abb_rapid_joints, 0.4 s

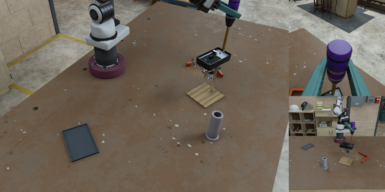R joints 8 11 106 64 49 67, 509 90 365, 68 57 -46, 64 -77 -1, 37. Camera 682 -855 767, -37 66 -66, 87 49 1
MoveAbsJ [8.0,10.8,106.3,64.2,49.5,66.9], vmax, fine, tool0;
g_MoveTo 36.7;

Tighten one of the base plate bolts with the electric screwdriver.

MoveAbsJ [9.1,10.5,108.0,65.2,50.3,64.3], vmax, fine, tool0;
g_MoveTo 27.0;
